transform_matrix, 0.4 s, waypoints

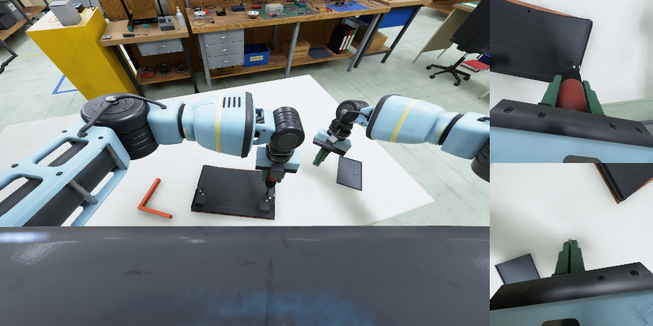R 506 -280 843, -25 24 -94, 47 88 10, 2. L 400 -86 910, -2 0 -100, -11 -99 0, 36. Base. Head 0 56. Camera 150 0 1365, 56 0 -83, 0 -100 0
right matrix: -0.846 0.468 -0.255 0.506 0.413 0.878 0.243 -0.280 0.338 0.101 -0.936 0.843; gripper: 0.002
left matrix: 0.993 -0.114 -0.018 0.400 -0.114 -0.993 0.003 -0.086 -0.018 -0.001 -1.000 0.910; gripper: 0.036
base: 0.000 0.000 0.000
head: -0.002 0.978

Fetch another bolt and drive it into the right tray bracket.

right matrix: -0.702 0.615 -0.359 0.501 0.479 0.781 0.402 -0.180 0.528 0.110 -0.842 0.843; gripper: 0.000
left matrix: 0.994 -0.108 -0.017 0.400 -0.108 -0.994 0.003 -0.086 -0.017 -0.001 -1.000 0.906; gripper: 0.000
